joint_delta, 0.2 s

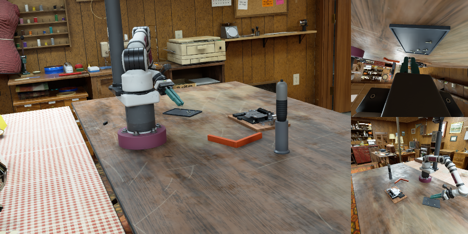R joints -71 72 60 -72 116 -73, 249 309 50, 32 -76 -57, 90 43 -7, 6. Camera -315 -1402 450, 29 92 -25, 95 -32 -7

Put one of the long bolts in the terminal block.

R558409618598350530500
